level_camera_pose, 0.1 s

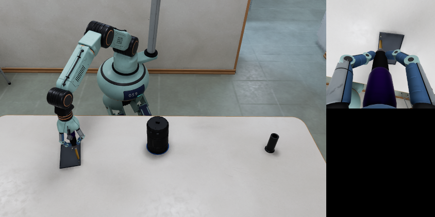R -391 972 865, 1 100 0, -98 1 19, 22, tips 0 -20 146, 17 9 146, -15 8 145. Base. Camera 1109, 1 66 75, 100 -1 0
R402743466501600500402501519022t500500500i500500500m500500500 B500500500

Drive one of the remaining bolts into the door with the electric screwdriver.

R402743466501600500402501519021t503532480i463475464m529482477
